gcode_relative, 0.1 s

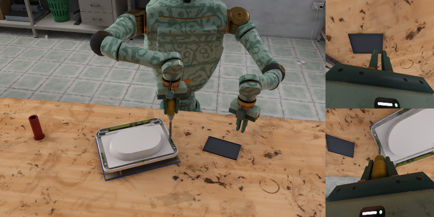R 498 -97 200, 0 0 -100, 9 -100 0, 33. L 532 190 122, 0 0 -100, 64 77 0, 11. Base. Camera 1461 -178 937, -80 4 -60, 5 100 0

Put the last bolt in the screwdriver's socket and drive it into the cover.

T1 G91 G1 X1.7 Y-3.0 Z1.1 A1.6 B0.6 C0.0 S0.0
